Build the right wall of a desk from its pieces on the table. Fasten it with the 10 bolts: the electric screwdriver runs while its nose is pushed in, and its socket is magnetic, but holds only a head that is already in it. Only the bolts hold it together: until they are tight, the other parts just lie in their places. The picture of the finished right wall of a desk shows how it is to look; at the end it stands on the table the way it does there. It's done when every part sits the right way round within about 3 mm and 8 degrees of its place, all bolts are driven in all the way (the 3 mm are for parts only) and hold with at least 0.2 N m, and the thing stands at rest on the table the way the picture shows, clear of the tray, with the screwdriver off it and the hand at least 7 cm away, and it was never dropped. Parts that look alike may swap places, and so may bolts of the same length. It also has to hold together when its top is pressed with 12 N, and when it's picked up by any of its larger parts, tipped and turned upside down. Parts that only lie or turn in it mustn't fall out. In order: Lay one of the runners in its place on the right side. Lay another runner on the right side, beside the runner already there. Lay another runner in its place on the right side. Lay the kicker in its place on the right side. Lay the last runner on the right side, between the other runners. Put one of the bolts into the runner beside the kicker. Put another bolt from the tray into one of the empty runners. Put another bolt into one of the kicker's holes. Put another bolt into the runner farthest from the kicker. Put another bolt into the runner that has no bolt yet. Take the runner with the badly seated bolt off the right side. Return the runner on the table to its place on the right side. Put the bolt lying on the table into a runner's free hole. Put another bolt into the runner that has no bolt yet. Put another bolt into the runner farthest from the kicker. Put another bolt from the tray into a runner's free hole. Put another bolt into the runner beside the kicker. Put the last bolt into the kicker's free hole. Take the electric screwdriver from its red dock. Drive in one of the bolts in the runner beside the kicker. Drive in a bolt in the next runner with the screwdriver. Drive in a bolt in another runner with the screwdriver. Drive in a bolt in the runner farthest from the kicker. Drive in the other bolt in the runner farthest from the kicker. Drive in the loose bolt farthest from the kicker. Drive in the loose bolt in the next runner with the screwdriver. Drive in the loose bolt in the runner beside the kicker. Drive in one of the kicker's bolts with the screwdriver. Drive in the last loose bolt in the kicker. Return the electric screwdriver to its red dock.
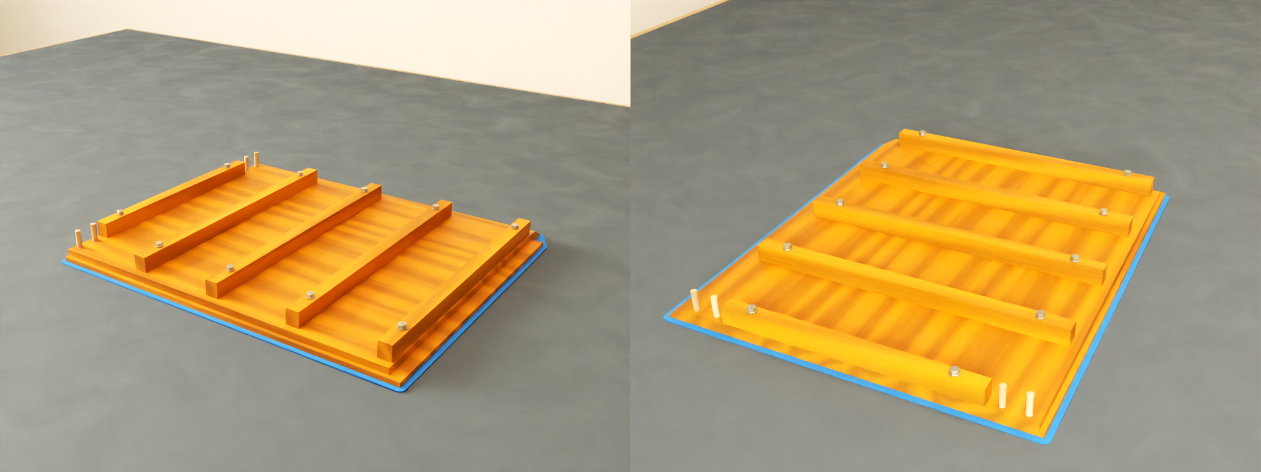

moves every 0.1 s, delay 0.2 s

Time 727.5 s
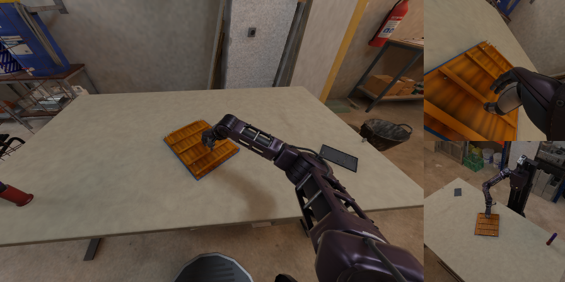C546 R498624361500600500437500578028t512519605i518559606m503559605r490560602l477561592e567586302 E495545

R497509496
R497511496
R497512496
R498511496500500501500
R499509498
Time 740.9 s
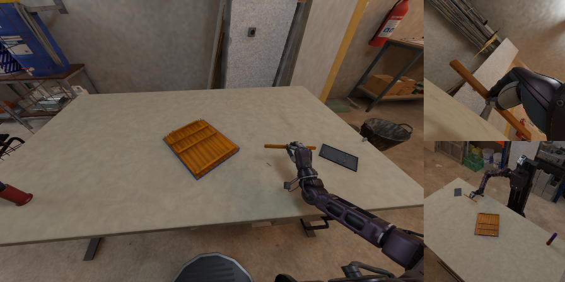C545 R584616352493534594498406534004t513528605i517544606m503545605r490543602l476541592e609590249 E495545

R499496500497500500500
R499497502494500500500m500497499r500499500
R499498504490500499500
R499500506486500498500t499510497
R499502507484500498500
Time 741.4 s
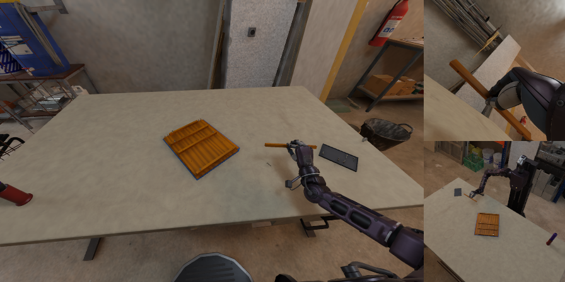C545 R584614353493542590498409542004t513528605i517544606m503545605r489543603l476541592e611586249 E495545

R499502508482500499500r500498499
R498502509481500498500
R497503509481500498500
R498503509481500498500
R498502509480500498500
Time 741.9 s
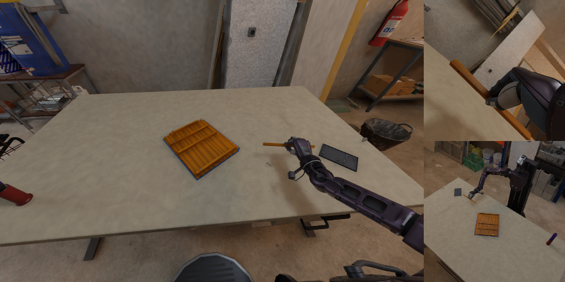C545 R584617357494569572495428569004t512528605i517544606m503545605r489543602l476541592e613578252 E495545

R499502509480500499500
R499502509481500499500
R499502509481500498500
R499503509480500498500
R499503509480500498500
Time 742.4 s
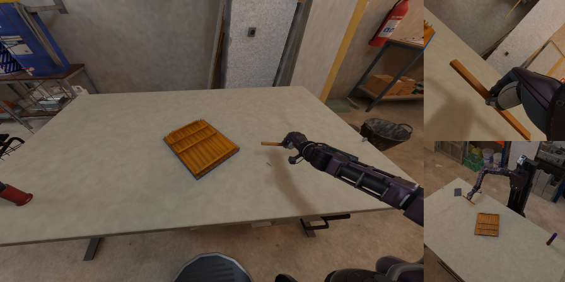C545 R584620361496590543494457590004t512528605i517544606m503545605r489543602l476541592e612570262 E495545

R498503509481500498500
R497503508482500498500
R497503507484500498500
R498502506487499499500
R499501504491499499500
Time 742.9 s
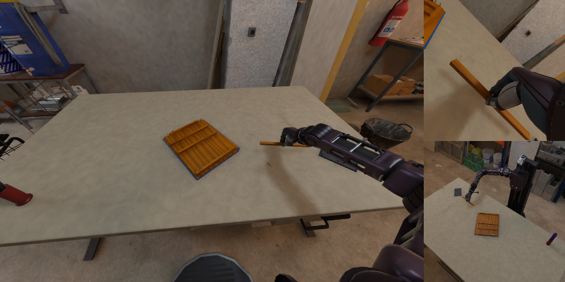C545 R584622365499599510493490599004t512528605i517544606m503545605r489543602l476541592e607567275 E495545

R499500502494500499500
hold
hold
hold
hold
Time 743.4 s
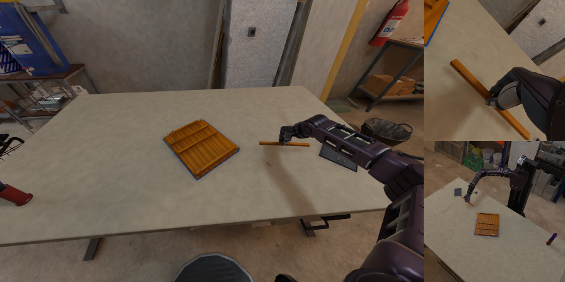C545 R584623366500600500493500600004t512528605i517544606m503545605r489543602l476541592e604568279 E495545

hold
R499500499
R499502499
R499504499
R499507499e499499501
R499510499
R499512499
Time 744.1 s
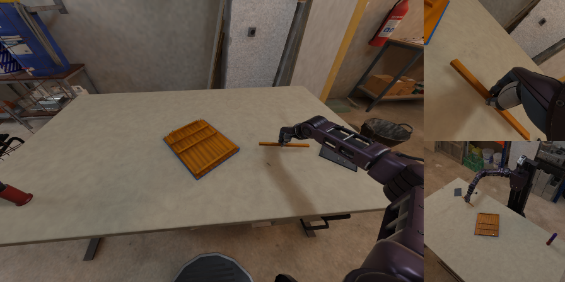C546 R584625366500600500493500600004t512528605i517544606m503545605r489543602l476541592e604568279 E495545

R499514498m501497498
R500513498
R499510499
R498508499
R498506499
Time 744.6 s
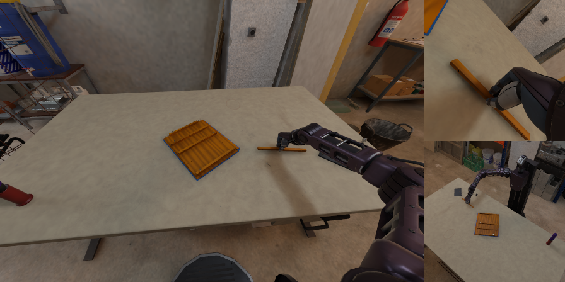C545 R584633365500600500493500600004t512528605i517544606m504545605r489543602l476541592e603571279 E495545

R498504499
R499502499m500498499
hold
Rt500510497
hold
hold
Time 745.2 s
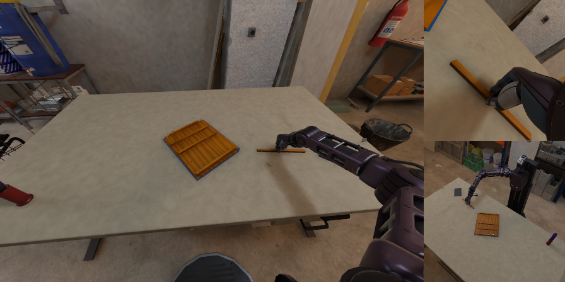C545 R583635365500600500493500600005t512528606i517544606m503545605r489543603l476541592e603572280 E495545

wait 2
Rt500508498i500498499r500499500
Rt500503500i500499500m500499500r500499500
Rt500499500i500501500m500501500r500501500l500501500
R499500500t500497500i500503501m500503500r500504500l500504500
R499499500t500500499i500501500m500500499r500501500l500501500
R499495500t500499500i500503501m500502500r500502500l500502500
R499490500t500495499i499506500m500505500r500506500l500505500
R499483499t500488499i499516500m500513501r500515500l500517500
R499480498t500497499i500508499m500506500r500507500l500510500
R499483498t501496500i501510499m500507501r501509499l500511500
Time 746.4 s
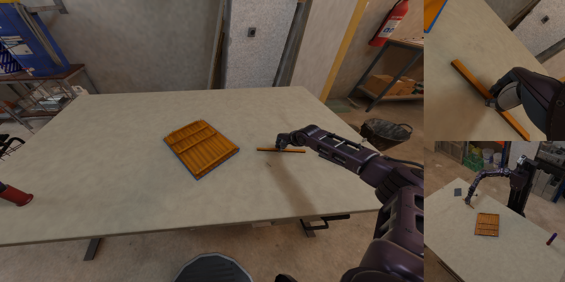C545 R583632366500600500493500600013t512524605i517549607m503549605r489548603l476545592e603570279 E495545

R499488499t501501500i501504498m500503500l501507500
R499493500i501502499
hold
R499499499m500501500
hold
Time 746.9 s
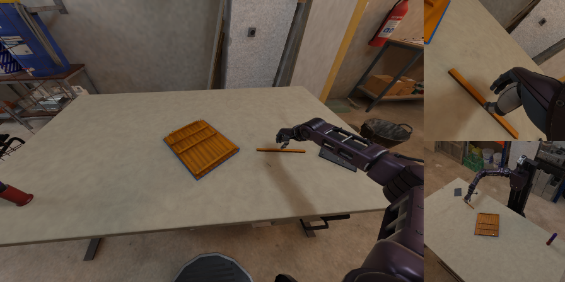C545 R583626365500600500493500600027t513519604i518559605m503558605r490560602l477561592e604568279 E495545

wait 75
Rt500499500i500501500m500501500
R500496500
R502495500500501500500t500497500i500503500m500502500r500502500l500503500
R504496501500502500500i500502500m500502500
R506498501500502500500t500497500i500503500m500503500r500504500l500504500
R507502500500502500500
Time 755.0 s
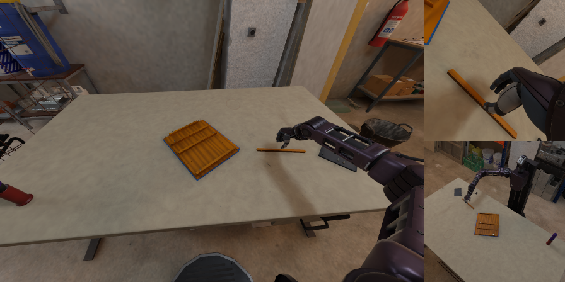C545 R584624365500600500494500600031t513518604i518561605m503561605r490561602l477563592e605568279 E495545

R507505500500502500500t500498500m500502500
R504506500
R500505499500501500500
hold
R499500499
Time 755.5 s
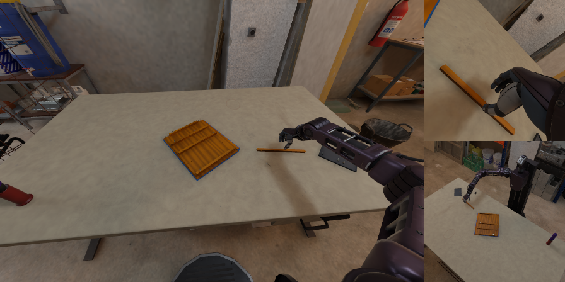C545 R587627366499600500497500600036t513515604i518563605m503564605r490564602l477566592e604569279 E495545

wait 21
R499500498
R499501494501502500500
R498503489501504500500
R498504485500506500500
R499506485500506500500
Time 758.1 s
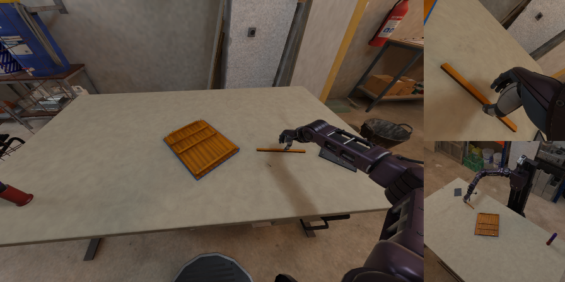C545 R587628364499600501500499600036t513515604i518563605m503564605r490564602l477566592e606569277 E495545

R500508491
R499508497
R498506500
R498504501
R499502501
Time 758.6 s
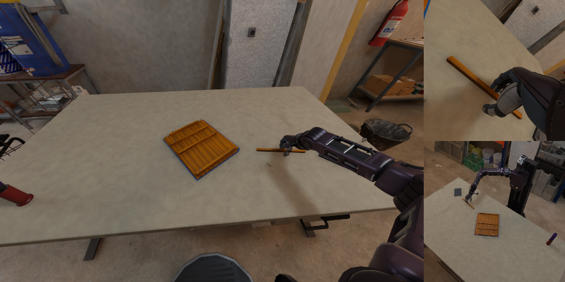C545 R587632360499600501506499600036t513515604i518563605m503564605r490564602l477566592e607570274 E495545

R500502502
R500502503
R500502503
R500503503
R500503503m500501501
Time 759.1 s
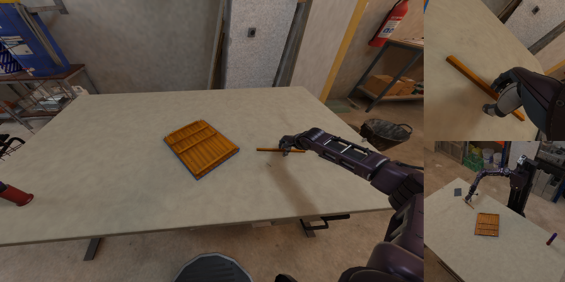C545 R587633362499600501505499600036t513515604i518563605m503563605r490564602l477566592e606571276 E495545

R500503502
R499502503
R499501504
R499501505t500501500r500495500l500495500
R499500506t501509499i500495499m500497499r500497500l500497500
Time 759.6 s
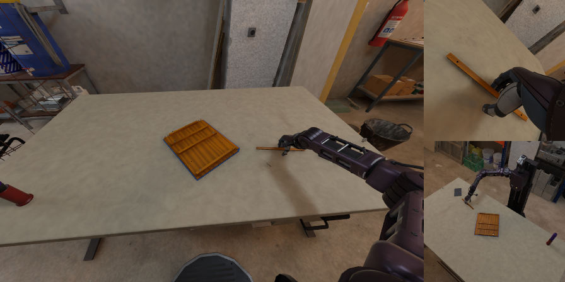C545 R587634363500600501505499600037t513515604i518564605m503564606r490564602l477566592e604571277 E495545

R499500507t501510498r500496500l500496500
R499499507t501510498i500495499m500497499
R499499505500501499500t500508499i500495500m500497500
R499499502t500507499i499495500m500497500
R500499500t500507499i499495500m500496500
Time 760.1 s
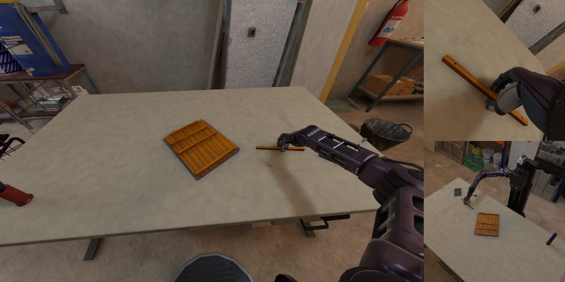C545 R587634367500600501506499600021t514526603i518558604m503561605r490560602l477561592e602572280 E495545

Rt499491502i500503501m500500501
hold
Rt499490502
hold
hold
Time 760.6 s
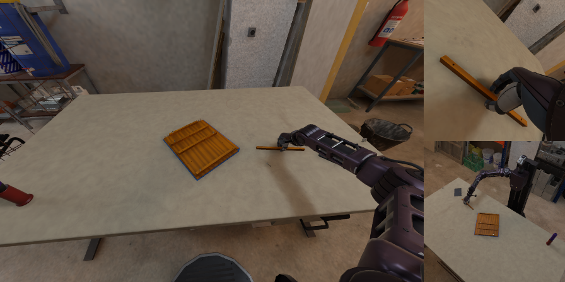C545 R587634367500600501506499600026t513521604i518559606m503559606r490559602l477561592e602572281 E495545

hold
Rt500498500i500501500m500501500r500501500l500501499
R499498499e501496501
R498495499i500502500r500502500l500502500
R498492499t500497500i500503500m500502500r500503500l500503500
R499491499t500498500i500502500r500502500l500502500
R499492500t500497500i500503500m500503500r500503500l500503500
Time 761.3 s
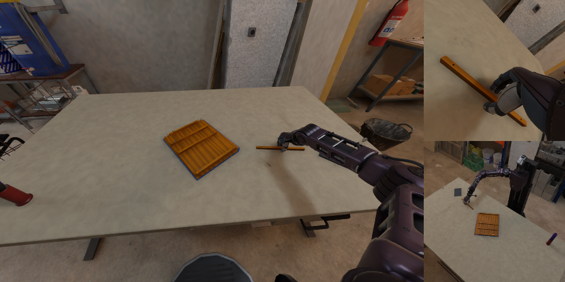C545 R587633367500600501506499600030t512518604i518560606m503560606r490561602l477563592e603570280 E495545

R499493500
R499495500
hold
hold
hold
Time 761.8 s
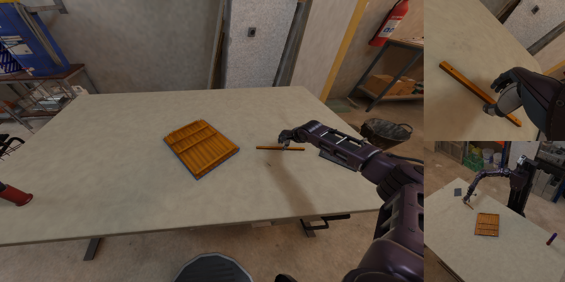C545 R587629367500600501506499600036t512515604i518564606m503564606r490564602l477566592e603569280 E495545

hold
R499499500
R500498505
R500497509
R500499511
R500502510
R500504506
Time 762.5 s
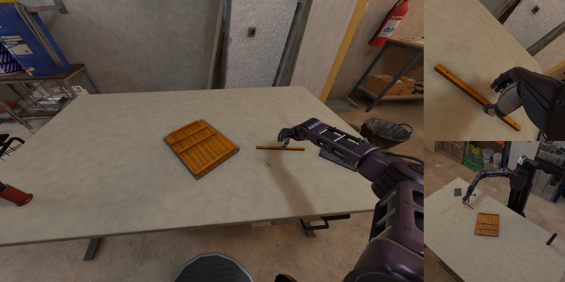C545 R587629371500600500506500600036t512515604i518564606m503564606r490564602l477566592e601570283 E495545

R499506501
R499505499
R499503498
R499503497
R499503496
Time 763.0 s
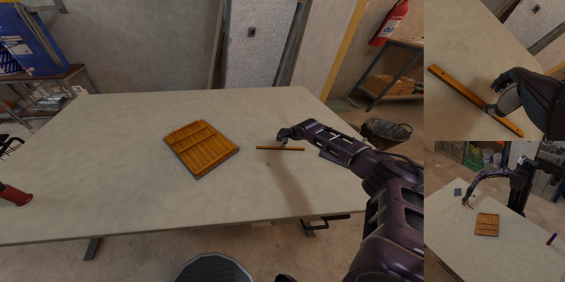C545 R587632372500600501506499600036t512515604i518564606m503564606r490564602l477566592e599571285 E495545

R499503495
R499503495t501499501
R499503496
R499503496
R499503496
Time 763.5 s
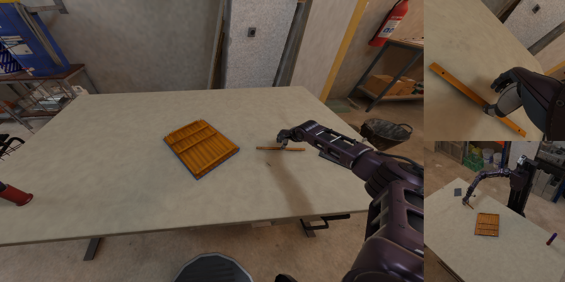C545 R587633371500600500506500600039t512513605i518564606m503564606r490564602l477566592e600572284 E495545

R499502495t502503500i500499500r500499500
R499501494t502504500
R498500493t501504499i500498499m500498499r500493500l500493500
R498499492t500512498i500493499m500495499r500497500l500497500
R499500491500500501500t501521495i500489498m500493499r500497500l500497500
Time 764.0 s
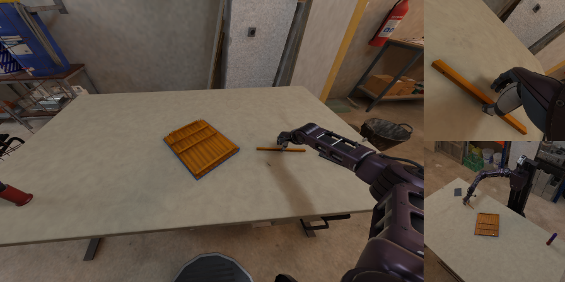C545 R587633368500600501506499600035t514515605i518563605m503563606r490562602l477565592e602571281 E495545

R500500492t502531489i499483496m500490498
R499500495t503531485i499482494m500489497
Rt498485504i500506502m500503501
R499502498t498477506i501509502
Rt498472506i501510502m500506502
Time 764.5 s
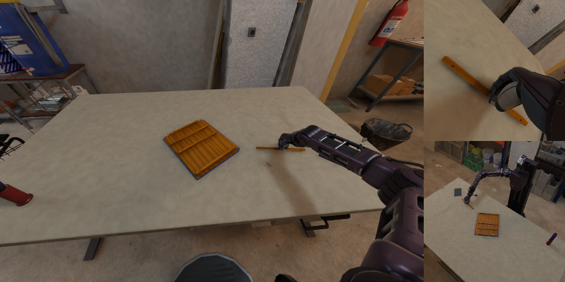C545 R587633365499600501506499600009t513533601i517554604m503556604r490560602l477562592e604571279 E495545

Rt500489502i501506501m500504501
Rt500500499i500502500
Rt500505499i500498500m500500499
Rt500504499m500498499
Ri500497500
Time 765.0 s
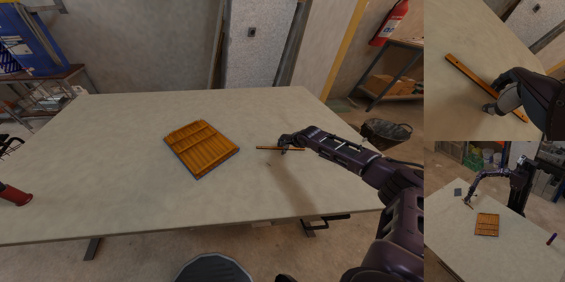C545 R587634365499600500506500600032t512517605i518562606m503561606r490560602l477562592e604571279 E495545

hold
Rt500501500
hold
hold
hold
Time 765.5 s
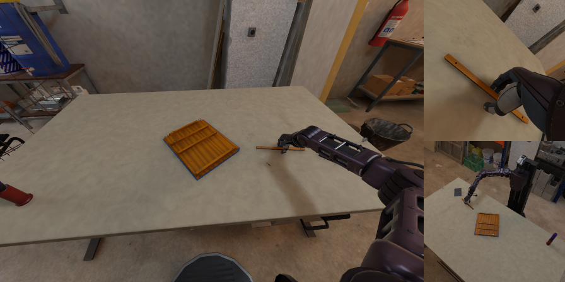C545 R587634365499600501506500600028t512519604i518560606m503560605r490560602l477562592e604571279 E495545

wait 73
R499497499
R499494499
R499490500t500499500i500501499m500501500r500501500
R499485500
R499483501t500497500i500502500m500502500r500503500l500502500
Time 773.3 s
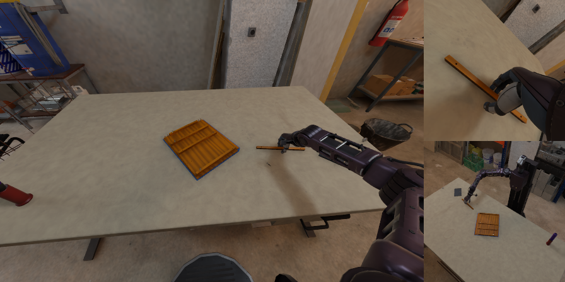C545 R587632365499600501506499600028t513519604i518559606m503560605r490560602l477562592e604570279 E495545

R498484502t500498500i500502500
R496488502t500497500i500503500m500503500r500503500l500504500
R496495502500499499500
R497500502
R499503501
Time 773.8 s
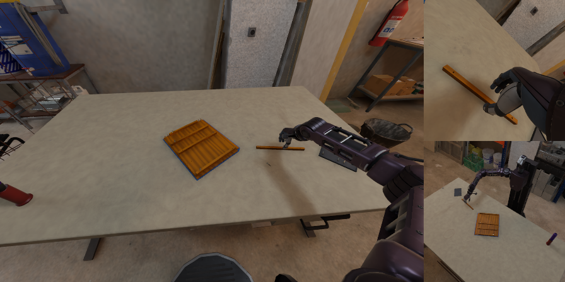C545 R586625366500600501506499600034t512516604i518563605m503563605r490563602l477565592e604568279 E495545

R499503500
hold
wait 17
Rt500504500i500496500m500496500r500496500l500495500
Rt501511498i499495499m500498499
Rt502526493i499488498m500494499
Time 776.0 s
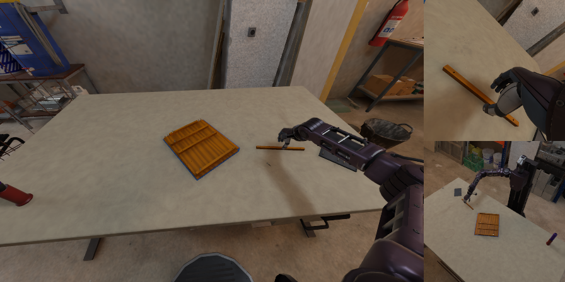C545 R586626367500600501505499600035t512516604i518563605m503563605r490564602l477566592e604569280 E495545

Rt504537483i499481494m501490497
Rt504530485i500483494m501490497
Rt499481506i501508502m500502501
hold
hold
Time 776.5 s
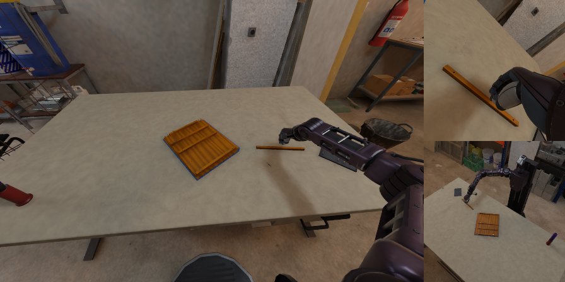C545 R586626367500600501505499600000t514545595i517550602m504552602r490560602l476561592e604569280 E495545

hold
hold
R499500500
R499501501
R499504501
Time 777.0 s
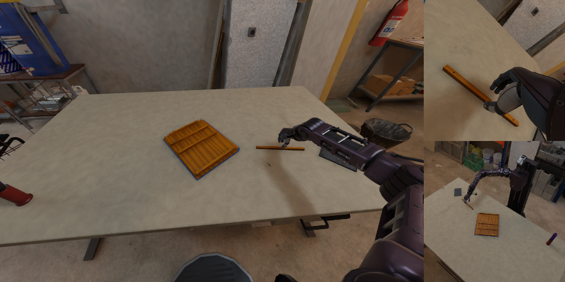C545 R586626367500600501505499600027t513520604i518559605m503559605r490560602l476561592e604569280 E495545

R500507500
R500509500
R499510501500501500500
R499509501
R499507501
